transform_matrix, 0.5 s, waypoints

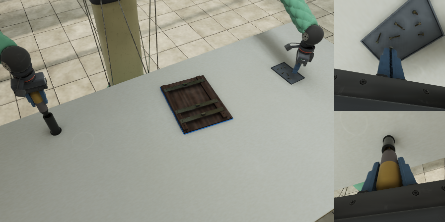R 567 -568 196, -1 0 -100, -13 -99 0, 35. L 805 611 42, 0 -4 -100, -65 76 -3, 2. Base. Camera 1433 -460 966, -58 30 -76, 47 88 -1
right matrix: 0.992 -0.129 -0.005 0.567 -0.129 -0.992 0.002 -0.568 -0.005 -0.002 -1.000 0.196; gripper: 0.035
left matrix: -0.760 -0.649 -0.003 0.805 -0.649 0.760 -0.042 0.611 0.029 -0.030 -0.999 0.042; gripper: 0.002
base: 0.000 0.000 0.000

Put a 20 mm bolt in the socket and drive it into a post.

right matrix: 0.992 -0.129 -0.005 0.569 -0.129 -0.992 0.002 -0.563 -0.005 -0.001 -1.000 0.282; gripper: 0.025
left matrix: -0.540 -0.835 -0.100 0.762 -0.673 0.501 -0.544 0.508 0.504 -0.226 -0.833 0.087; gripper: 0.005
